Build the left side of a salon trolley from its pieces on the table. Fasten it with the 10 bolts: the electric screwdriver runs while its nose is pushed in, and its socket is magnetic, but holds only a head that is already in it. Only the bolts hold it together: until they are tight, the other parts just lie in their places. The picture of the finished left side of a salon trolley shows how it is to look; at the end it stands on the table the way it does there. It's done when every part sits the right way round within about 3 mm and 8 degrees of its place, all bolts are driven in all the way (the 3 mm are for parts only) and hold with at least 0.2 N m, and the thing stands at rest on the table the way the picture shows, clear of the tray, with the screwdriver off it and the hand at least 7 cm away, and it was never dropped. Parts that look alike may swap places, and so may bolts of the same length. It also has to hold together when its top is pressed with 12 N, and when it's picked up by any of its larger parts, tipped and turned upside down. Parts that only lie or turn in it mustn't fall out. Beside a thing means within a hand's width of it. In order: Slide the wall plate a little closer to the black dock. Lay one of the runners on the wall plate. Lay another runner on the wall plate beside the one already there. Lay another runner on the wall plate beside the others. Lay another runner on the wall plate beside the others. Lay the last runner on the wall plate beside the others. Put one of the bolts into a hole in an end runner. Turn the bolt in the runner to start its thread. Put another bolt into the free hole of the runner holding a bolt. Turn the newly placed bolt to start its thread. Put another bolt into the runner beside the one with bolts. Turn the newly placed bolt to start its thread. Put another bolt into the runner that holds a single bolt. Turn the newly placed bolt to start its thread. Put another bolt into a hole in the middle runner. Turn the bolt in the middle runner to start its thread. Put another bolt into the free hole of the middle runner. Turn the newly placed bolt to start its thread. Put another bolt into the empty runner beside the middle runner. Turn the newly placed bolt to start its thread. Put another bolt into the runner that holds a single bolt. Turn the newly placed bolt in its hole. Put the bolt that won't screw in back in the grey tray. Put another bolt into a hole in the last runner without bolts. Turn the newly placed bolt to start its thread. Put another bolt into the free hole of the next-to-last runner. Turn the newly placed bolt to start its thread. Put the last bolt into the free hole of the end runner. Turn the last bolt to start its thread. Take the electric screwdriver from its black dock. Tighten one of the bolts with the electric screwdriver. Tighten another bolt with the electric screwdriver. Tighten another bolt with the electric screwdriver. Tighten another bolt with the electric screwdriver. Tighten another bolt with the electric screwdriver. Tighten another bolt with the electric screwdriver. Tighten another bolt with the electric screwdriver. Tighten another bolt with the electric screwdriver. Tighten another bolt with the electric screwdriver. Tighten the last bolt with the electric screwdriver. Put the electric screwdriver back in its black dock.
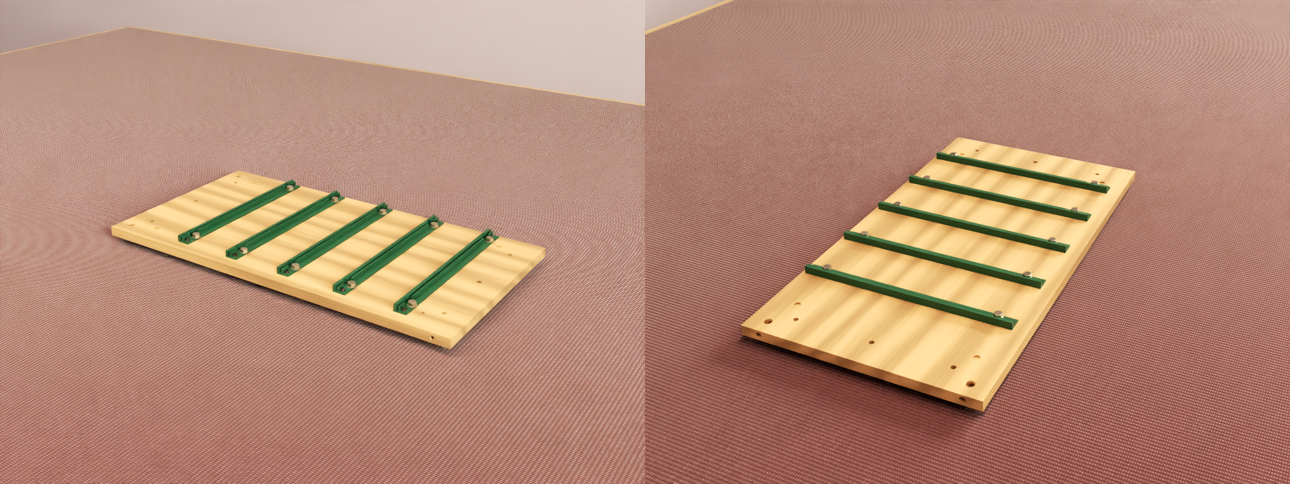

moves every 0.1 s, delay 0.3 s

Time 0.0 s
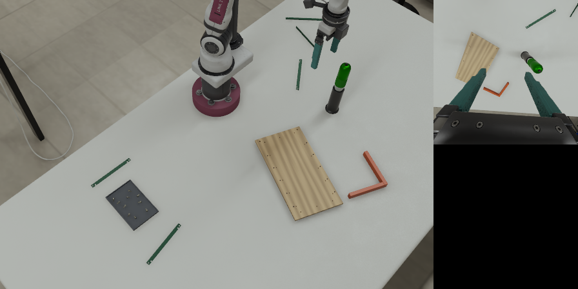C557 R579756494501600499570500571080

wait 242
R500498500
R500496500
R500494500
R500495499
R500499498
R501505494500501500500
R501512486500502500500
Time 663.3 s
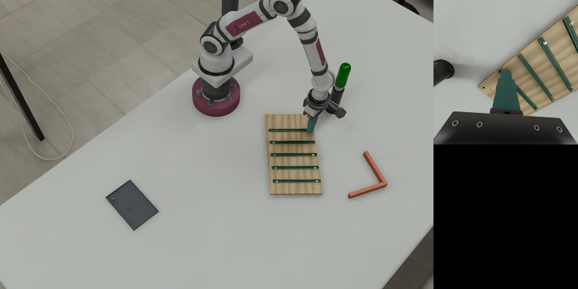C557 R581830482501600499430500429000

R500501501501518500500
R500501501500533500500
R500501501500547500500
R500501500500556500500
R500501500500558500500
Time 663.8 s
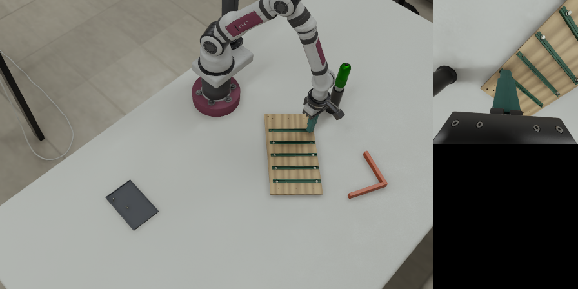C557 R581830482501600500414501448000

R500501500500558500500
R500501500500558500500
R500501500500559500500
R500501500500559500500
R501501500500558500500
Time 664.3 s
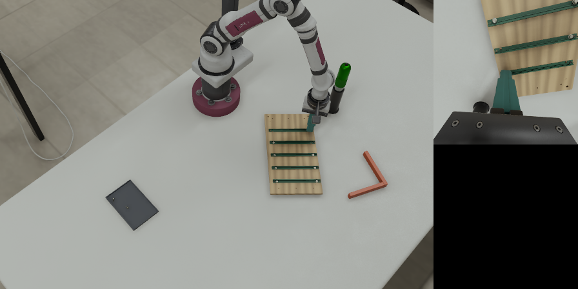C557 R580831482501600500411501546000

R501501500500558500500
R500501500500558500500
R500501500501558500500
R500501500501558500500
R500501500500558500500
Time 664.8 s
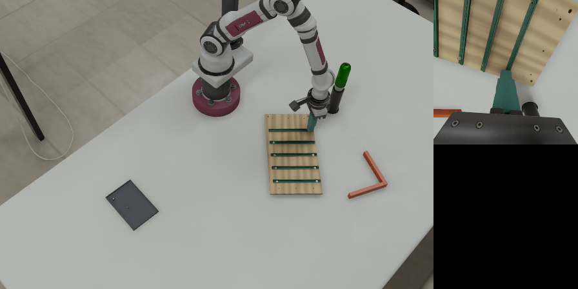C557 R580831483501600499496501600000

R500501500500558500500
R500501500500558500500
R500501500500558500500
R500501500500559500500
R500501500500559500500
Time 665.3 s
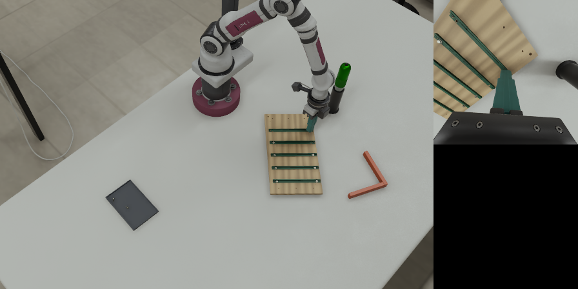C557 R580831483501600499584500554000

R500501500500558500500
R500501500500558500500
R500501500500558500500
R500501500500558500500
R500501500500558499500
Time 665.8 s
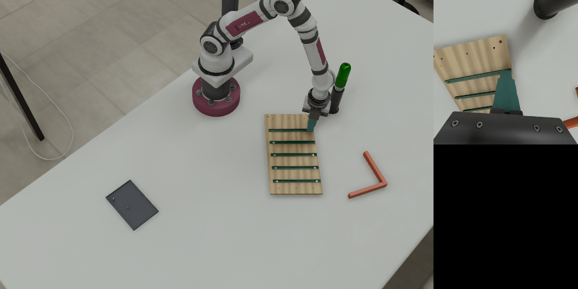C557 R581831483500600499589500454000

R500501500500559499500
R500501500500558500500
R500501500500552500500
R500501500500543500500
R500500500500528500500
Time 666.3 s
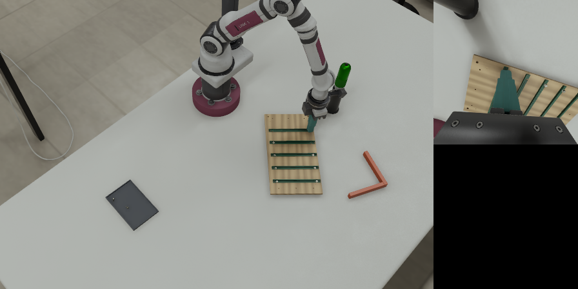C557 R581831483500600500505500400000

R500499500500513500500
R500498500500490500500
R500498500500466500500
R501499500500451500500
R500500500500445500500
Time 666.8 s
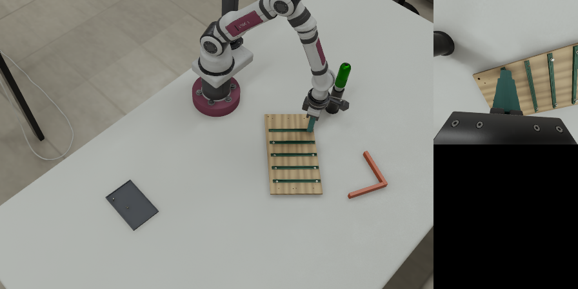C557 R581830483500600500468500405000

R500500500500443500500
R500500500500442500500
R500500500500442500500
R500500500500442500500
R500500500500442500500
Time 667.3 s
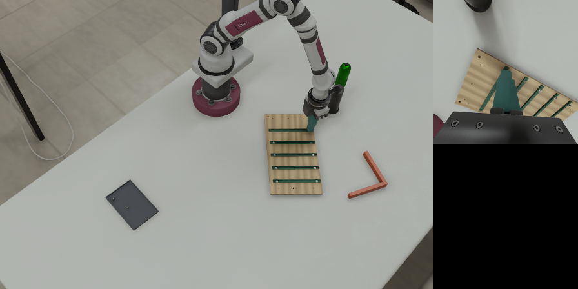C557 R581830483500600500560499420000

R500500500500443500500
R500501500500457500500
R500502500500480500500
R500502500500508500500
R500501500500533500500
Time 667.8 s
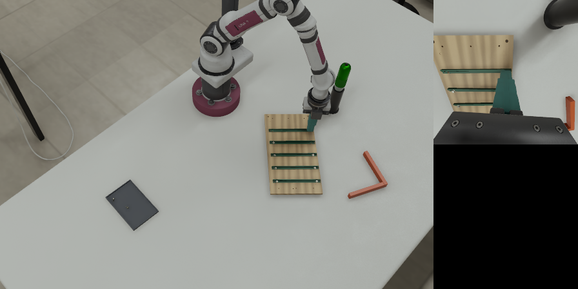C557 R581830483501600499600499505000

R500501500500549500500
R500501500500556500500
R500501500500558500500
R500501500500558500500
R500501500500558500500
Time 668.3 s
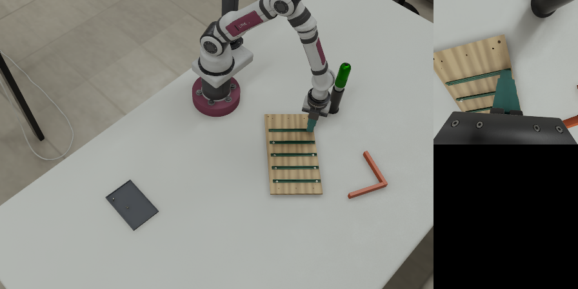C557 R581831483500600499587499450000

R500501500500558500500
R500501500500558500500
R500501500500558499500
R500500500500543499500
R500499500500521500500
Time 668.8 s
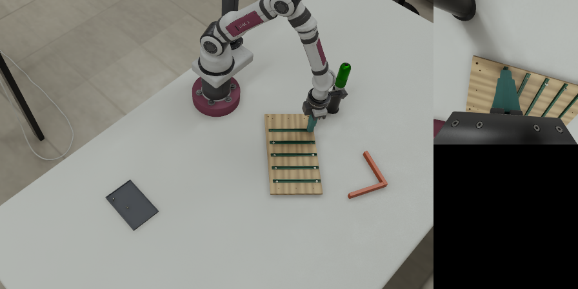C557 R581831483500600500500500400000

R499496500
R497493501
R494492503
R493494503
R494497502
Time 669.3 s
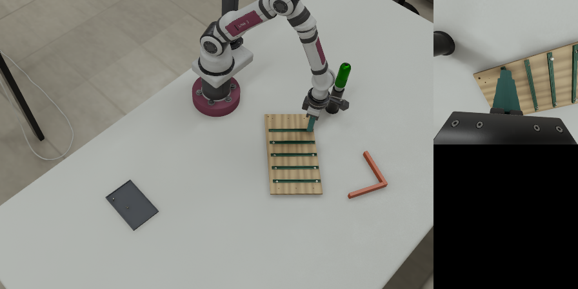C557 R581829483500600500462500407000

R497499501
hold
hold
hold
hold
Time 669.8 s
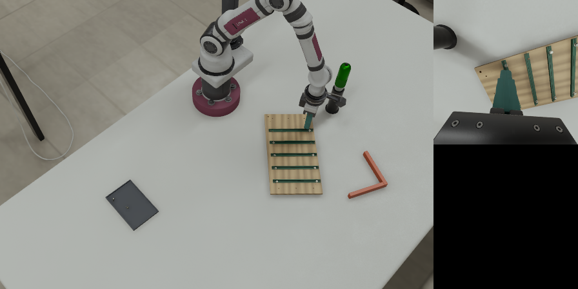C557 R578827484500600500462500407000

hold
hold
hold
hold
hold
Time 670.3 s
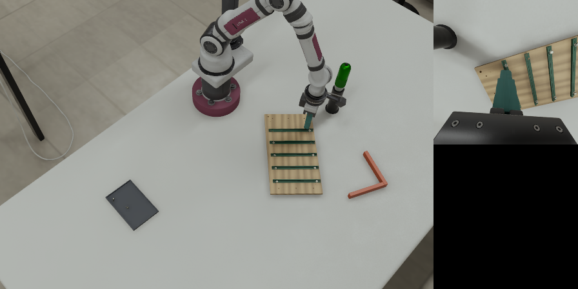C557 R578827484500600500462500407000

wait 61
R500500500500500500514
R500500499500499500500
R500500497500498500500
R498500493500493500500
R497500488500488500500
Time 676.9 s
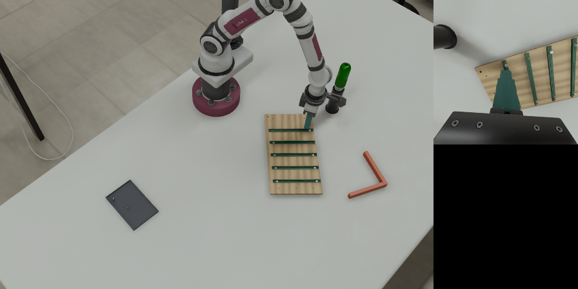C557 R578827484500600500462500407000

R496502483500484500500
R495503479499481500500
R495503481499482500500
R496503484500484500500
R497502489500489500500
